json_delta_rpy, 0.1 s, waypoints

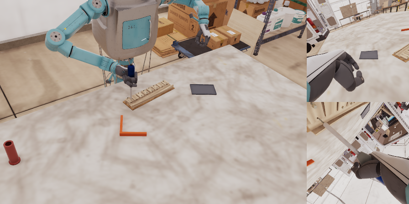R 546 -278 181, 94 -33 -1, 33 94 4, 0, tips 35 63 103, 19 36 69, 6 35 69. L 392 306 162, 0 -41 -91, -100 -1 0, 0, tips 18 -36 106, 18 -58 107, 7 -43 74. Base. Camera 1548 -922 1060, -61 47 -64, 57 82 6

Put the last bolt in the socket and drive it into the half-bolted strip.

{"right": {"position": {"x": 0.0, "y": 0.0, "z": -1.1}, "rotation": {"roll": 0.1, "pitch": 0.3, "yaw": 0.0}, "thumb": {"thumb_x": -0.9, "thumb_y": 2.1, "thumb_z": -0.8}, "index": {"index_x": 1.9, "index_y": 10.8, "index_z": -13.6}, "middle": {"middle_x": 0.4, "middle_y": 9.0, "middle_z": -11.0}}, "left": {"position": {"x": 0.0, "y": 0.1, "z": 0.0}, "grip": 0.01, "thumb": {"thumb_x": 0.1, "thumb_y": -0.1, "thumb_z": 0.0}, "index": {"index_x": -0.1, "index_y": 0.1, "index_z": -0.1}, "middle": {"middle_x": 0.0, "middle_y": -0.1, "middle_z": -0.3}}, "base": {"forward": 0.1, "left": 0.1, "turn_left": 0.0}}
